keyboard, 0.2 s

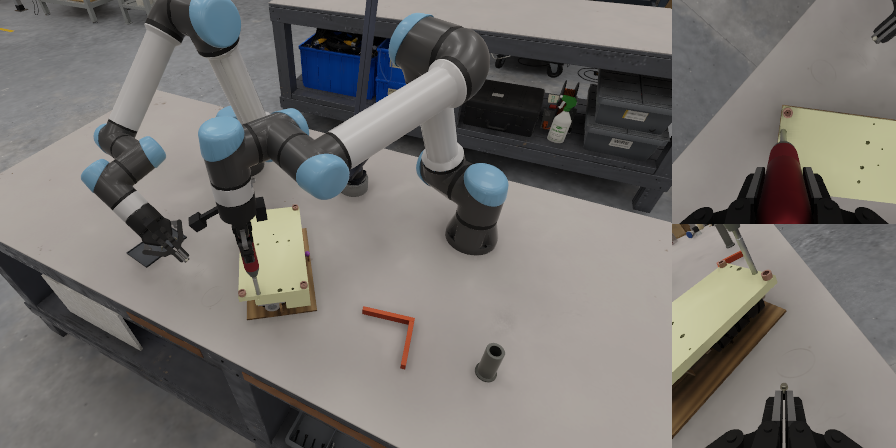R -426 802 733, 63 71 -33, -66 25 -71, 2. L -207 655 615, -1 100 1, -27 -1 96, 33. Camera 911, -2 69 72, 100 2 0

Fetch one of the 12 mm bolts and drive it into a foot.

R> d19 r7 s14 k4 q4 l4 x2 L> x10
